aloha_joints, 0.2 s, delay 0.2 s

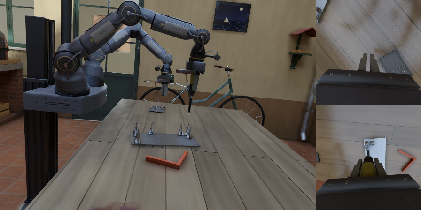R joints -12 53 -17 50 1 78 -8, 632 -176 263, -1 11 -99, 17 -98 -11, 35. L joints 29 44 26 90 -24 51 50, 510 227 141, -1 -33 -95, -68 69 -24, 8. Torso joints 547. Base. Camera 482 -1251 415, 0 97 -23, 100 2 9
[0.498, 0.765, 0.457, 1.576, -0.423, 0.894, 0.865, 0.08, -0.211, 0.929, -0.305, 0.875, 0.012, 1.368, -0.148, 0.31, 0.547, 0.000, 0.000, 0.000]

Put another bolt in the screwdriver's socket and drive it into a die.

[0.607, 0.777, 0.466, 1.506, -0.694, 0.963, 0.356, 0.08, -0.200, 1.073, -0.343, 0.853, -0.049, 1.250, -0.124, 0.00, 0.547, 0.000, 0.000, 0.000]
